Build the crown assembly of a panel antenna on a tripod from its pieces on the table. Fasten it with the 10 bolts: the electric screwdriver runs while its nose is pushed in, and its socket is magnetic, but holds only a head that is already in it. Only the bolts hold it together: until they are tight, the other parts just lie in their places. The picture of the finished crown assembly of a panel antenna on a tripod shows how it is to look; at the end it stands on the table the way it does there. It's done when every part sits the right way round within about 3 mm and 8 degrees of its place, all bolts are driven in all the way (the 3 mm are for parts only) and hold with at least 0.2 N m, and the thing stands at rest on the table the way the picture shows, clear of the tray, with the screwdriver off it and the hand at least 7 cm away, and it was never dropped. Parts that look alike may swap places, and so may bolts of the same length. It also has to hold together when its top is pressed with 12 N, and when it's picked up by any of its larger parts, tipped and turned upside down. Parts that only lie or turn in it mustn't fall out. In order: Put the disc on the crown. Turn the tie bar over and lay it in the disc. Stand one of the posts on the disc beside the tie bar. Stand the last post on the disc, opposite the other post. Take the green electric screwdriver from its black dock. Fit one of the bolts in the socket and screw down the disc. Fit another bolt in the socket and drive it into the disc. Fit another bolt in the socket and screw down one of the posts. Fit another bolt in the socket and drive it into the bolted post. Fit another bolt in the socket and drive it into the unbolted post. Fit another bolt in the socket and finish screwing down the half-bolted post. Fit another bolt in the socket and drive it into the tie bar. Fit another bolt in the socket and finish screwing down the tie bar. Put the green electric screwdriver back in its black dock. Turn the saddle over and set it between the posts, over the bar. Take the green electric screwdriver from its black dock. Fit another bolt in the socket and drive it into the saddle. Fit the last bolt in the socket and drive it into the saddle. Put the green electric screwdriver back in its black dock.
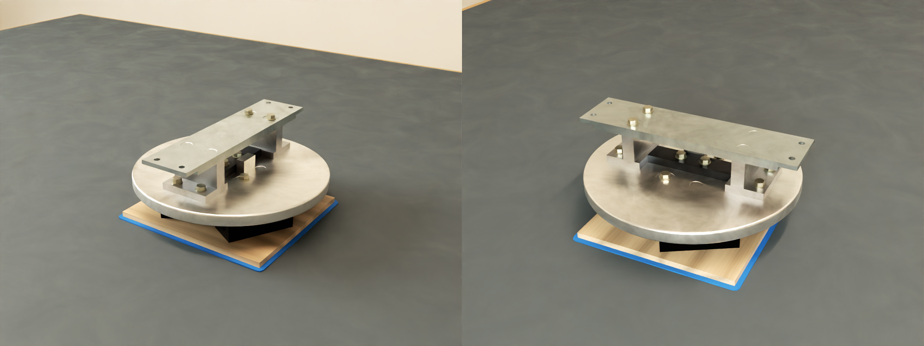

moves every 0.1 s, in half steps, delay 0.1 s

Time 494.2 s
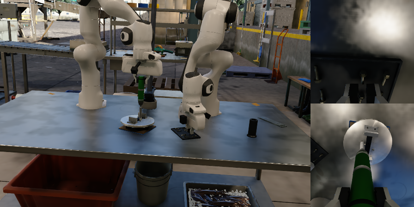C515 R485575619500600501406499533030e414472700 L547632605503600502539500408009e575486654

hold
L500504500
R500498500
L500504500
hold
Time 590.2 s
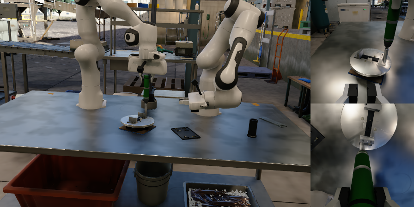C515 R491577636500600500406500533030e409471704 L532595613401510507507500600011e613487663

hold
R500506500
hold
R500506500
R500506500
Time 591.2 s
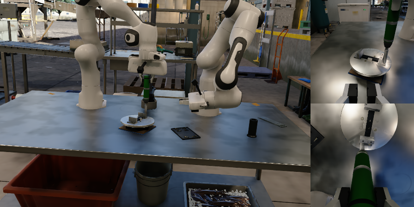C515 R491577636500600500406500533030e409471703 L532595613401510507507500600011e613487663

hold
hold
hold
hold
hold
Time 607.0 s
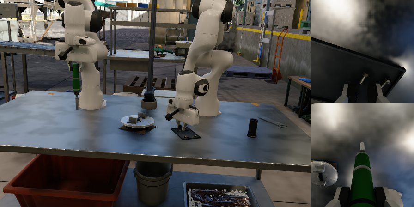C515 R411559593500600500406500533030e387473705 L537632616497600497436500577013e572485657

L500502500
L500502500
L500504500
L500504500
L500504502
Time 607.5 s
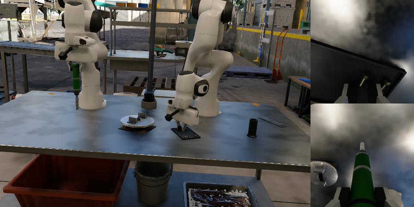C515 R411559593500600500406500533030e387473705 L537633616497600497436500577013e571485656

L500504502
hold
L500502500
L500502500
L500504500
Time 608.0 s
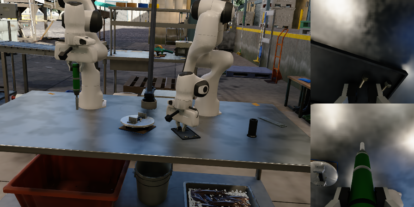C515 R411559593500600500406500533030e387473705 L537634617497600497436500577013e570486655

hold
L500502500
hold
hold
L500502500500500500487
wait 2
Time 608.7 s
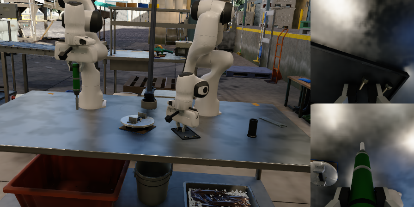C515 R411559593500600500406500533030e387473705 L537635617497600497436500577013e570487655

hold
hold
hold
hold
hold
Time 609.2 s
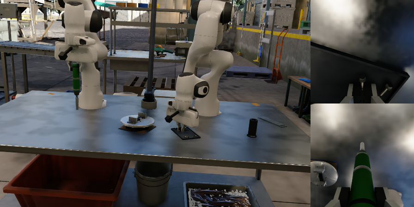C515 R411559593500600500406500533030e387473705 L537635617498600497436500577002e570487655

hold
hold
hold
hold
hold
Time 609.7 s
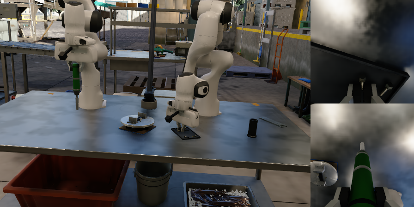C515 R411559593500600500406500533030e387473705 L537635617498600497436500577002e570487655

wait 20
L500500500
L500492502
L500482500
L497472494500490504500
L493464491503478506500
L484456481505458512500
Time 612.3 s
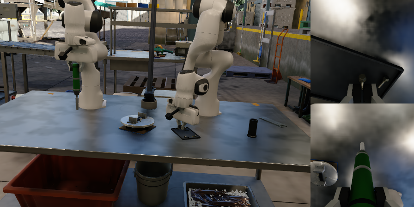C515 R411559593500600500406500533030e387473705 L536630616496600497432499573003e572484657

L480452474507442515500
L481454466510432519500e528486522
L481456462512428521500
L481456462516426521500
L479454462518426521500
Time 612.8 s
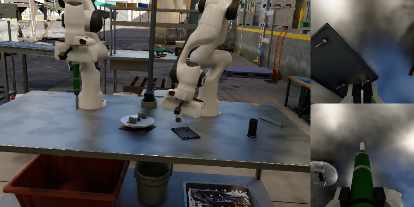C515 R411559593500600500406500533030e387473705 L531618608481598500404482523003e580480663

L478456460520428520500
L479458462524428520500
L481460464528428520500e503496510
L481464468528430520500
L482470473530432520500
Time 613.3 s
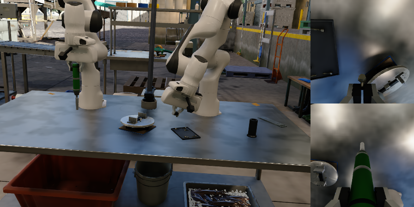C515 R411559593500600500406500533030e387473705 L526607598463593501418468453003e584478666

L484474481534434519500
L485478489538434519500
L486482497540434519500
L488490505542436516500
L493494509542440516500
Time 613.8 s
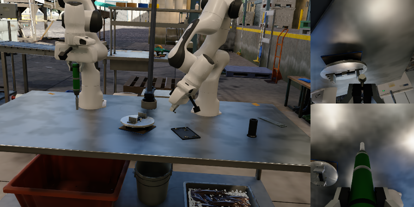C515 R411559593500600500406500533030e387473705 L522601595447585502469483407003e584478668

L493496513546442518500
L491496515548442518500
L491498515550442518500
L493498517552444518500
L495500516556448517500
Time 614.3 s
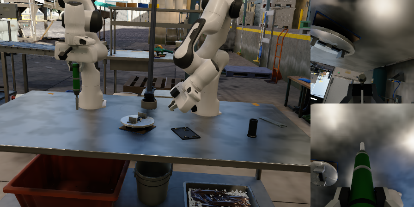C515 R411559593500600500406500533030e387473705 L520600599432573503523526406003e585478668

L495500514558450517500
L493498515558452517500
L493496517560454517500
L493496515562456517500
L491496515564456517500
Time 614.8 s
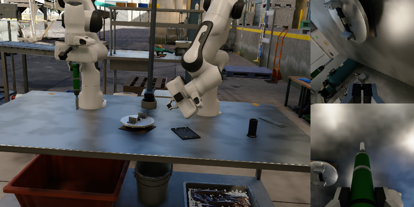C515 R411559593500600500406500533030e387473705 L518600603420559505550572453003e587478667

L491496515565460514500
L491496515565462514500
L493496513568466516500e525510484
L491496515568468516500
L491496513570470516500
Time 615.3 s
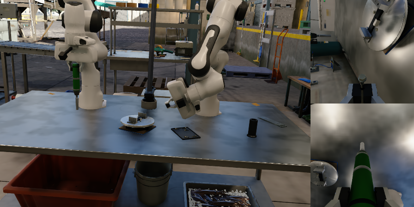C515 R411559593500600500406500533030e387473705 L516599607410544506544587523003e591480664

L491496515572472516500
L493496513574474516500
L493496513574478516500e530518479
L493498515574480516500
L495498514573484514500
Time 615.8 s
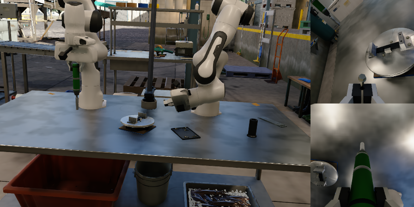C515 R411559593500600500406500533030e387473705 L513598610404526507520554582003e597483660

L495498514567488514500
L495496510559490513500
L497498508545492508500
L499500506531496505500
L500500504514498505500
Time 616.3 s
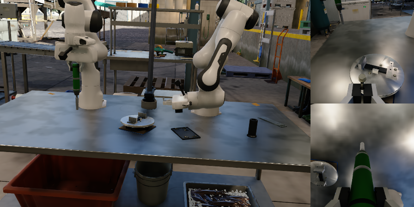C515 R411559593500600500406500533030e387473705 L512597613401513507508505600003e602488655

L500500502506500501500
hold
hold
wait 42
R502498500
R514496503
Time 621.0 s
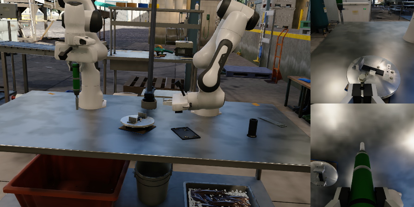C515 R411559593500600500406500533030e387473705 L512597614401511507507500600003e603489654

R529492508
R549486512
R567482514
R586480517
R594480518e511498493
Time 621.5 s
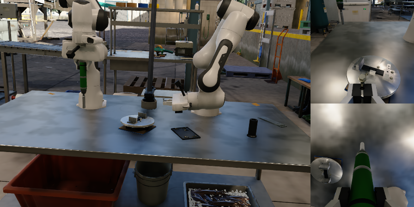C515 R421557595499600500406500533030e388472706 L512597614401511507507500600003e603489654

R596478520
R596476520
R598476520
R600478517
R598478518
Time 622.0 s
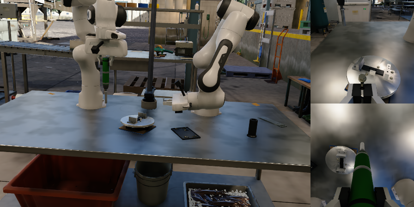C515 R447551600499600500406499533030e393472704 L512597614401511507507500600003e603489654

R596480518
R594480518
R596480520
R598478518
R600476517
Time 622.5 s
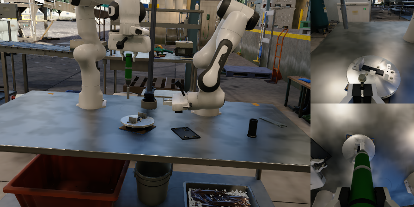C515 R472546605499600500406499533030e404471701 L512597614401511507507500600003e603489654

R600474519
R598476524
R596482522
R592488520
R580500515
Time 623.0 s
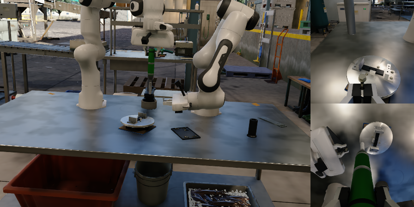C515 R498540610499600500406499533030e419473699 L512597614401511507507500600003e603489654

R563514513
R537524507
R514524501
R500514498
R498506500 L500498500
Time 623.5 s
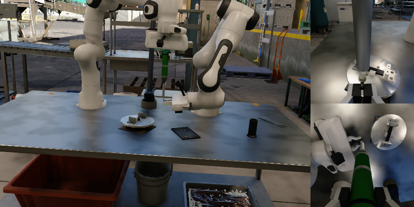C515 R512544613499600500406499533030e428476697 L512597614401511507507500600003e603489654

hold
hold
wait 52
R502502498
R502504498e508502505
R502504500
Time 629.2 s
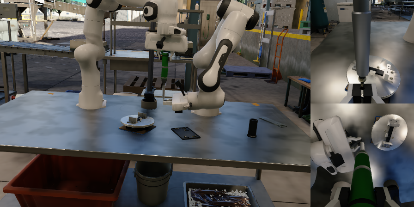C515 R512545613500600500406500533030e428476697 L512597614401511507507500600003e603488655

R500504500
R500506500
R500508500
R500508500
R500508500
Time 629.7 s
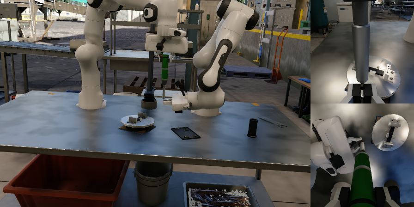C515 R512547613500600500406500533030e429476697 L512597614401511507507500600003e603488655

R500510500 L498498500500500502500
R500510500
R500510502
R500512502
R500512502
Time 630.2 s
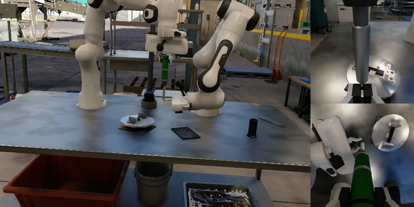C515 R513548613500600500406499533030e429477697 L512597614401511507507500600003e603489654

R500514500
R500514500
hold
R498510502
R498508502
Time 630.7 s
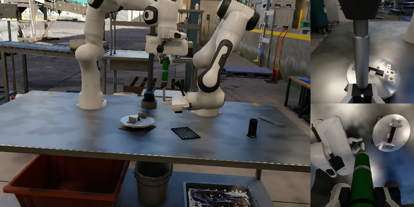C515 R513549613500600500406500533030e430477697 L512597614401511507507500600003e603489654

R498502500
R498498500
hold
hold
hold
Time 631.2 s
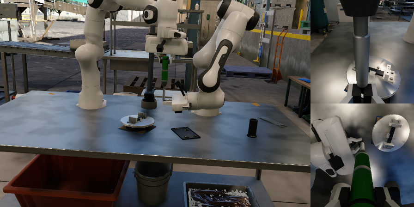C515 R512549613500600500406500533030e429477697 L512597614401511507507500600003e603489654

hold
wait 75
L500498500500500500515
L500500500500500500508
hold
L502500500
